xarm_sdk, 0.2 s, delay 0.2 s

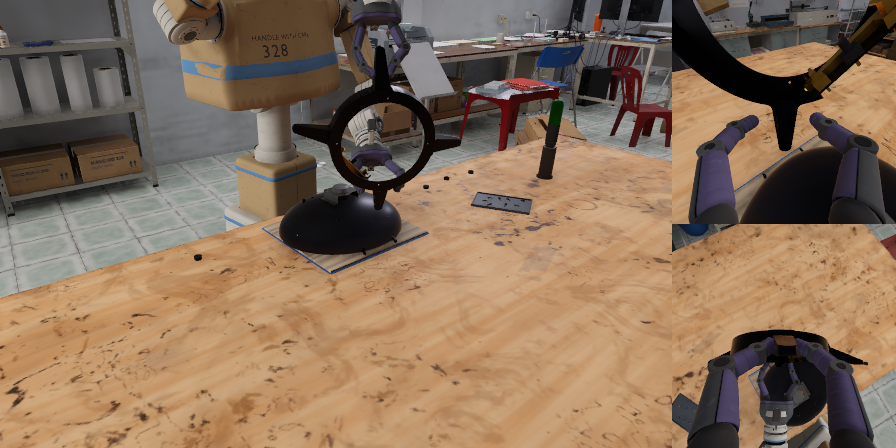R 546 -193 394, 43 -38 -82, -67 -74 0, 15, tips 0 -16 144, 0 16 146. L 520 -155 147, 71 -64 -31, -67 -74 0, 60, tips 0 38 146, 0 -38 147. Base. Camera 1138 -950 542, -61 66 -43, 73 68 0
right.set_servo_cartesian([545.6, -192.9, 393.9, -179.7, -35.0, -42.1])
right.set_gripper_position(102)
right.move_thumb(0.0, -16.0, 144.1)
right.move_index(0.0, 15.8, 145.7)
left.set_servo_cartesian([520.0, -154.7, 146.7, -179.7, -71.9, -42.3])
left.set_gripper_position(403)
left.move_thumb(0.0, 38.5, 146.1)
left.move_index(0.0, -38.0, 146.9)
base.move(0.0, 0.0, 0.0)

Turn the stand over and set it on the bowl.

right.set_servo_cartesian([545.3, -192.8, 394.8, -179.7, -35.0, -42.1])
right.set_gripper_position(1)
right.move_thumb(0.0, 6.1, 133.0)
right.move_index(0.0, -20.2, 123.8)
left.set_servo_cartesian([525.8, -160.3, 143.5, -179.8, -71.8, -42.2])
left.move_thumb(0.0, 38.5, 146.0)
left.move_index(0.0, -38.3, 146.9)
base.move(0.0, 0.1, 0.0)
